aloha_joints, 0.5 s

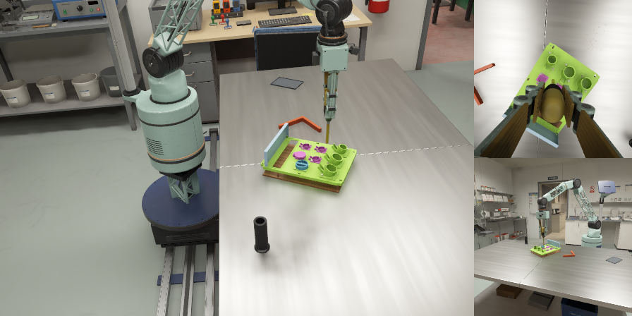R joints 95 35 87 0 59 143, -44 -827 1001, 1 0 -100, -85 -53 -1, 34. Torso joints 6. Base. Camera -1257 -1310 1708, 66 49 -57, 55 -83 -9
[1.663, 0.603, 1.513, 0.009, 1.030, 2.488, 0.19, 0.006, 0.000, 0.000, 0.000]

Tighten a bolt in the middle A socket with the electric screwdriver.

[1.716, 0.669, 1.456, 0.004, 1.019, 2.437, 0.14, 0.006, 0.000, 0.000, 0.000]
